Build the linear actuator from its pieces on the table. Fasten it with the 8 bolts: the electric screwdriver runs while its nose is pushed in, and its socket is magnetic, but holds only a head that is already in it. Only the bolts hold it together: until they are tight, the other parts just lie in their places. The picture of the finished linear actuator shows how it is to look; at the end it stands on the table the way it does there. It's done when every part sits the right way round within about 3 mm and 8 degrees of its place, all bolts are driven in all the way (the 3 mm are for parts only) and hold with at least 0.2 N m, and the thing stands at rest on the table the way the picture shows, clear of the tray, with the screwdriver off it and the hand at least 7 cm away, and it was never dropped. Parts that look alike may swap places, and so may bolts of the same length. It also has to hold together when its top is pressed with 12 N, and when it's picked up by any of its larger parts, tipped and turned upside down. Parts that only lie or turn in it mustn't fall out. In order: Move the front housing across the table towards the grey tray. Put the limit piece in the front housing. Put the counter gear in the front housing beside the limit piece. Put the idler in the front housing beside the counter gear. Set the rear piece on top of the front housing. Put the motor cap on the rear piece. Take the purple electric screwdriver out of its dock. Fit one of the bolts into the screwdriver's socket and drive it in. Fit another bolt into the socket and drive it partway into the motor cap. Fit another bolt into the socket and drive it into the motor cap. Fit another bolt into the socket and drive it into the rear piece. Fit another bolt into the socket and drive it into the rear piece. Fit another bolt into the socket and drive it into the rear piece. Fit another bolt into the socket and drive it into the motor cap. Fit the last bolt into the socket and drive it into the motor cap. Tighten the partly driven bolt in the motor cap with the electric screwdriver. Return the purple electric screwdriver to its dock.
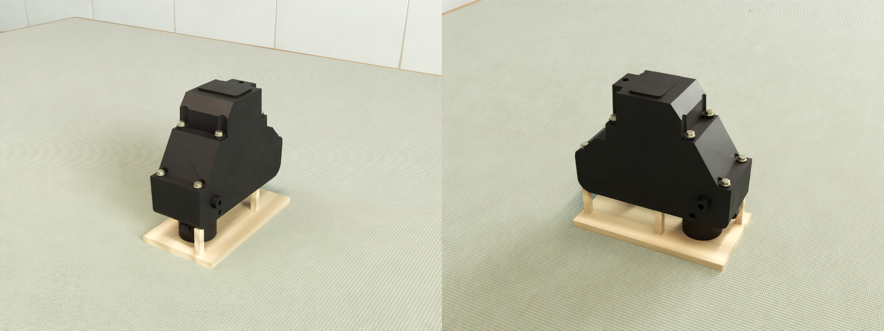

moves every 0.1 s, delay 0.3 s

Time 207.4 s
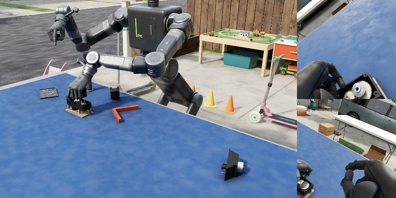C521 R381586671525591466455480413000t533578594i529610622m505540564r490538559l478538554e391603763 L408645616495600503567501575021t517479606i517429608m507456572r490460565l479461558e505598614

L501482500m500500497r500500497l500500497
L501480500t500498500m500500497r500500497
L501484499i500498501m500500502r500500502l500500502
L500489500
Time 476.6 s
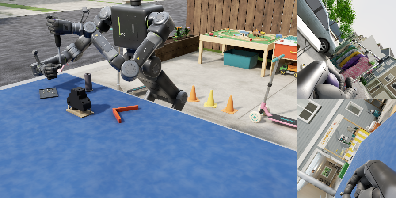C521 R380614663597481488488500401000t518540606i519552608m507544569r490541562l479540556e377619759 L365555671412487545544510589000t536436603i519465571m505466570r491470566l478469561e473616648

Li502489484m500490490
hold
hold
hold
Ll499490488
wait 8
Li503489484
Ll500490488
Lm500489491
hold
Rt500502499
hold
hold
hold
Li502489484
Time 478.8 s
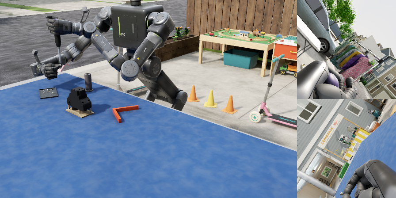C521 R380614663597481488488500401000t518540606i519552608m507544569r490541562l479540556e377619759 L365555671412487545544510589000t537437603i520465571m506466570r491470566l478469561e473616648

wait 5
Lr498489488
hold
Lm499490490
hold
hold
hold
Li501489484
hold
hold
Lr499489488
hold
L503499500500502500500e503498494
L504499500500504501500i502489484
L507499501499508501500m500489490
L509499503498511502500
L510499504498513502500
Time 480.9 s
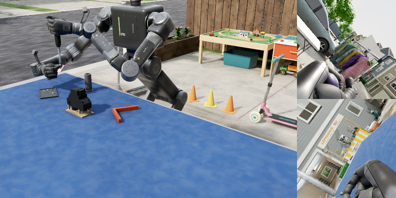C521 R380614663597481488488500401000t518540606i519552608m506544569r490541562l479540556e377619759 L365556671413487547546510588000t536436603i519465571m505466570r491470566l478469561e473616648

L510500504499514502500e516489475
L510500503499514502500
L510499503499514503500
L510499503498514503500
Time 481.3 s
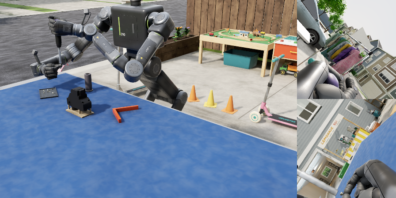C521 R380614663597481488488501401000t518540606i519552608m507544569r490541562l479540556e377619759 L368556673421485559558513581000t536436603i519465571m505466570r491470566l478469561e478615642

L510499504498514503500m500489491
L509499503499512502500
L507499502499509501500
L505498501499505500500
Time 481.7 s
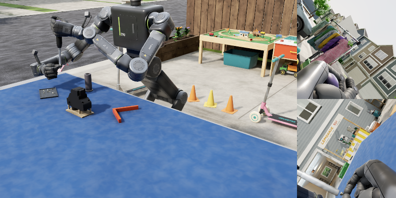C521 R380614663597481488488500401000t518540606i519552608m507544569r490541562l479540556e377619759 L372556675435482573572517568000t536436603i519465571m505466570r491470566l478469561e484610633

L503498500499502500500
Li503490484l500490487
hold
hold
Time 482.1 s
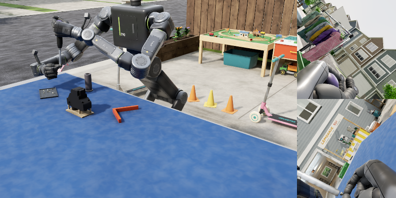C521 R380614663597481488488500401000t518540606i519552608m506544569r490541562l479540556e377619759 L375556676443481580578518560000t536436603i519465571m506466570r491470566l478469561e487604626

L502498500499500500500
Lm500490490
hold
Ll500489488
hold
Li502489485
hold
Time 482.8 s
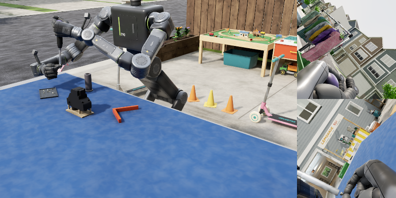C521 R380614663597481488488500401000t518540606i519552608m506544569r490541562l479540556e377619759 L375556676443481580578518560000t537437603i520465571m506466570r491470565l479469560e487603626

hold
Lm499489491
hold
Ri500499500
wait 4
Li501490484
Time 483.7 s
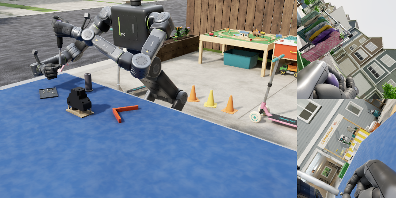C521 R380614663597481488488500401000t518540606i519552608m507544569r490541562l479540556e377619759 L375556676443481580578518560000t537437603i520465571m505466570r491470566l479469560e487603626

hold
Ll499490489
hold
Ri500498499
Lm500490490
hold
Li502490484
hold
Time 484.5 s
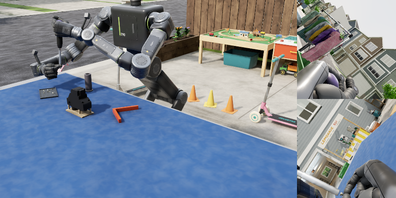C521 R380614663597481488488500401000t518540606i519552608m507544569r490541562l479540556e377619759 L375556676443481580578518560000t536436603i519465571m505466570r491470566l478469561e487603626

hold
Ll500490488
hold
hold
hold
hold
hold
Lr499489489
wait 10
Li503490484
hold
hold
Li502490484
hold
hold
Lm500489491
hold
hold
hold
hold
hold
hold
hold
Lr498489488
hold
hold
Lm499490490
hold
Lr499489488
hold
hold
Li501490484
hold
Ll500490487
hold
Lt498498499i502490484
hold
hold
Lm500489491
hold
hold
Ll500490488
hold
hold
hold
hold
hold
hold
hold
hold
hold
Lm500490490
hold
hold
hold
hold
hold
hold
Lr499489489
Ll500489489
hold
hold
R501498501500502500500
R501497501500505499500 Li503490484m500489491
R501498502501508497500
R501498502501509497500 Ll499490488
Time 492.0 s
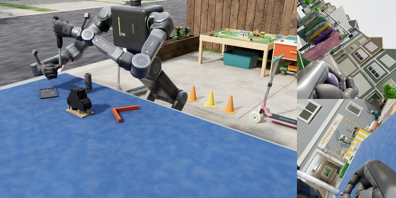C521 R380614663597481488488500401000t518540606i519552608m507544569r490541562l479540556e377619759 L375556676443481580578518560000t536436603i519465571m506466570r491470566l478469561e487603626

R501498502501509497500 Li502490484
R501498501501507498500
hold
R502498500500502499500
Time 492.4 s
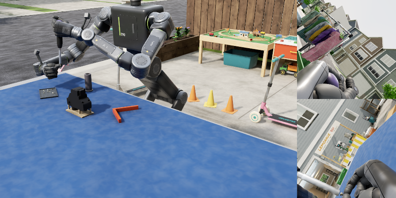C521 R380614663595478479479502402000t518540606i519552608m507544569r490541562l479540556e378621764 L375556676443481580578518560000t536437603i520465571m506466570r491470566l478469561e487603626

hold
R502498500500500500500 Lm499490490
R501497500
R501497500
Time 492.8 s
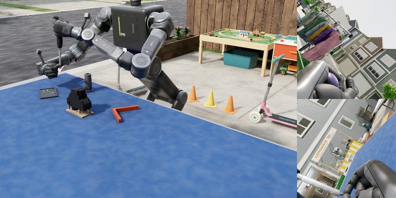C521 R380614663593476473473503404000t518540606i519552608m507544569r490541562l479540556e380622768 L375556676443481580578518560000t536437603i520465571m506466570r491470566l478469561e487603626

R502497500 Lr498489488
hold
R502498501
R501497501
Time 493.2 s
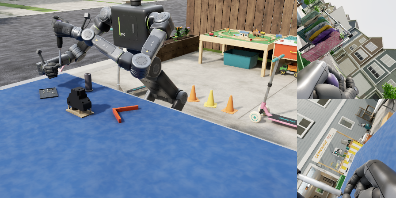C521 R380613663593476473473503404000t518540606i519552608m507544569r490541562l479540556e380622768 L375556676443481580578518560000t536437603i520465571m505466570r491470566l478469561e487603626

hold
R501498500
Ri501498498
R502500500
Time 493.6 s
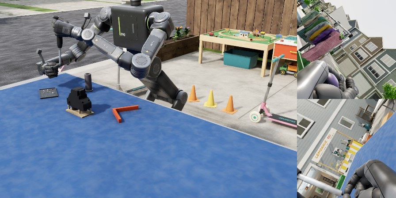C521 R380613663593476473473503404000t518540606i519552608m507544569r490541562l479540556e380622768 L375556676443481580578518560000t536437603i520465571m505466570r491470566l478469561e487603626

hold
R501499500i500498499
L502498501r499489488
hold
R502498500
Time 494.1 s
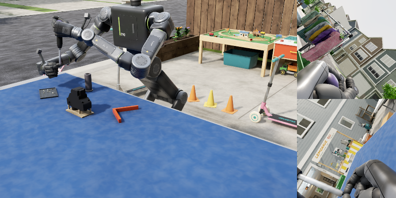C521 R380613663593476473473503404000t518540606i520553608m506544569r490541562l479540556e380622768 L375556676443481580578518560000t536437603i520465571m505466570r491470566l478469561e487603626

Lm500489491
hold
Ll500490487
R501499500 Li501490484
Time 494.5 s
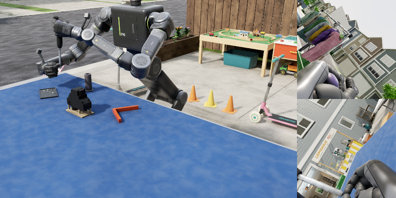C521 R380613663593476473473503404000t518540606i519553608m506544569r490541562l479540556e380622768 L375556676443481580578519560000t536437603i520465571m505466570r491470566l478469561e487603626

R501501500
R501503501
R501505501
R501506501 Li502490484
R501505500
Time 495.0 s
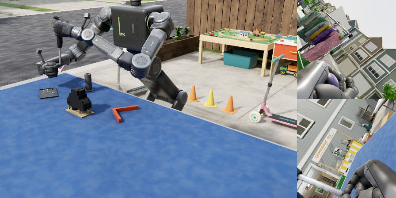C521 R380613663593476473473503404000t518540606i519553608m506544569r490541562l479540556e380622768 L375556676443481580578519559000t536437603i519465571m505466570r491470565l478469560e487603626

R501503500
hold
L502499500499500499500r499489489
hold
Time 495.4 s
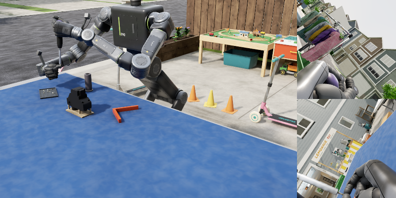C521 R380615664593476473473503404000t518540606i519552608m506544569r490541562l479540556e380623767 L375556676443481580578519560000t536437603i519465571m505466570r491470565l478469560e487603626

hold
hold
hold
Ll500489488
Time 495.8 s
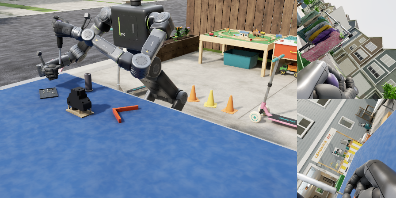C521 R380616663593476473473503404000t518540606i519552608m506544569r490541562l479540556e380623767 L375556676443482580578519559000t536437603i519465571m505466570r491470566l478469560e487603626

hold
hold
Lm500490490
hold
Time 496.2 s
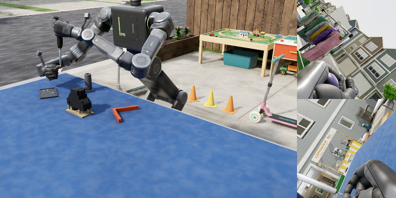C521 R380616664593476473473503404000t518540606i519552608m506544569r490541562l479540556e380623767 L375556676443482580578518559000t536437603i519465571m505466570r491470566l478469560e487603626

hold
hold
hold
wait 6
Lm500489491
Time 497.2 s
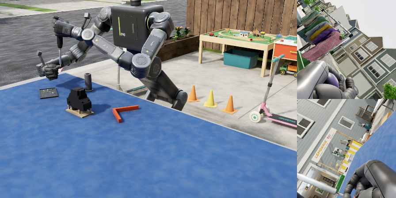C521 R380616664593476473473503404000t518540606i519552608m506544569r490541562l479540556e380623767 L375556676443482580578518559000t536437603i519465571m506466570r491470565l478469560e487603626

Li503490484
hold
Ll499490489
Li502490484
hold
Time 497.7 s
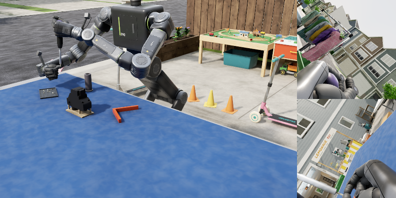C521 R380616664593476473473503404000t518540606i519552608m506544569r490541562l479540556e380623767 L375556676443482580578518559000t536437603i520465571m506466570r491470566l478469561e487603626

Lm499490491
hold
Lr498489489
hold
hold
hold
Ll500490488
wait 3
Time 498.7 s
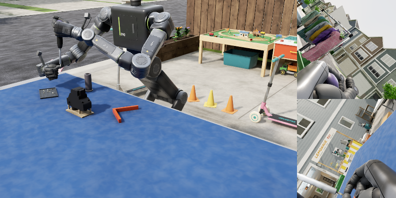C521 R380616664593476473473503404000t518540606i519552608m506544569r490541562l479540556e380623767 L375556676443482580578518559000t536437603i520465571m505466570r491470566l478469561e487603626

hold
hold
hold
Lr499489488
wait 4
Lm500490491
Li501490484
hold
hold
Li502490484
hold
hold
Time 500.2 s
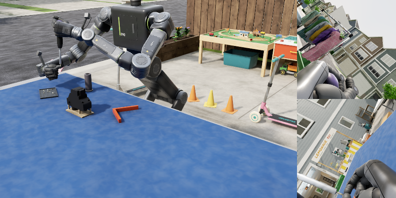C521 R380616664593476473473503404000t518540606i519552608m506544569r490541562l479540556e380623767 L375556676443482580578518559000t536437603i519465571m505466570r491470565l478469561e487603626

hold
hold
hold
hold
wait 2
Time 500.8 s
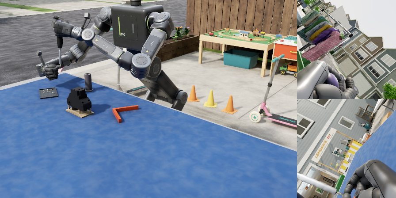C521 R380616664593476473473503404000t518540606i519552608m506544569r490541562l479540556e380623767 L375556676443482580578518559000t536437603i519465571m505466570r491470565l478469561e487603626

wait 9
Ll500490487
Lr499489489
hold
hold
hold
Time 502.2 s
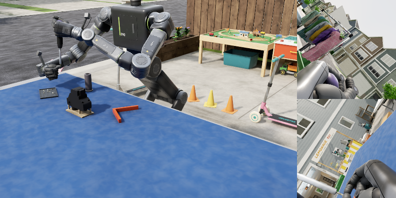C521 R380616664593476473473503404000t518540606i519552608m506544569r490541562l479540556e380623767 L375556676443482580578518559000t536437603i519465571m505466570r491470565l478469560e487603626

hold
hold
Ll500489488
hold
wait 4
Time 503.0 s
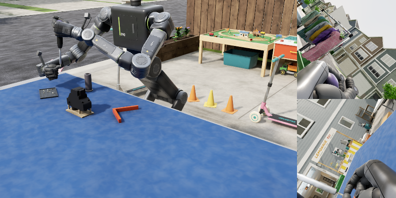C521 R380616664593476473473503404000t518540606i519552608m506544569r490541562l479540556e380623767 L375556676443482580578518559000t536437603i520465571m506466570r491470565l478469560e487603626

hold
Li503490484
hold
hold
Li502490484
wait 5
Ll499489489
hold
hold
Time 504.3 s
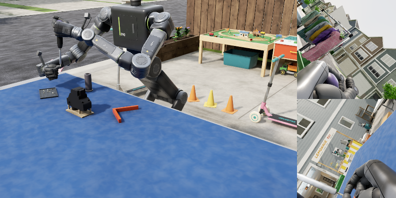C521 R380616664593476473473503404000t518540606i519552608m506544569r490541562l479540556e380623767 L375556676443482580578518559000t536437603i520465571m506466570r491470565l478469560e487603626

hold
Ll500490488
hold
hold
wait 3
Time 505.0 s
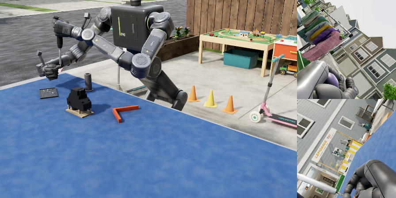C521 R380616664593476473473503404000t518540606i519552608m506544569r490541562l479540556e380623767 L375556676443482580578518559000t536437603i520465571m506466570r491470566l478469561e487603626

Lr498489489
Li501490484
hold
hold
Li502490484
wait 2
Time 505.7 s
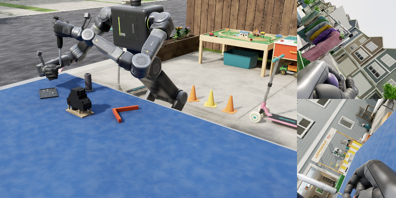C521 R380616664593476473473503404000t518540606i519552608m506544569r490541562l479540556e380623767 L375556676443482580578518559000t536437603i519465571m505466570r491470566l478469561e487603626

hold
Ll499490488
hold
hold
hold
Lr499489488l500490488
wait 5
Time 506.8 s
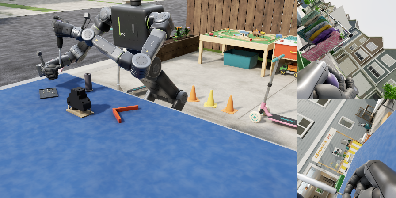C521 R380616664593476473473503404000t518540606i519552608m506544569r490541562l479540556e380623767 L375556676443482580578518559000t536437603i520465571m505466570r491470565l478469561e487603626

hold
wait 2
Lr499489489
hold
hold
